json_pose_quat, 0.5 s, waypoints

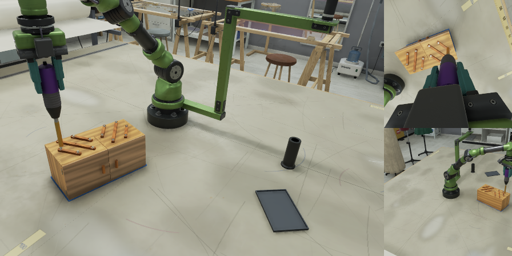R 501 11 1070, 1 2 -100, 91 -42 0, 37. Camera 879 607 1348, -75 -42 -51, -52 85 6
{"arm": {"position": [0.501, 0.011, 1.070], "rotation": [0.007, -0.843, -0.538, -0.009], "gripper": 0.037}}

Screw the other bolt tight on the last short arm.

{"arm": {"position": [0.502, 0.010, 1.072], "rotation": [0.006, -0.843, -0.537, -0.009], "gripper": 0.027}}
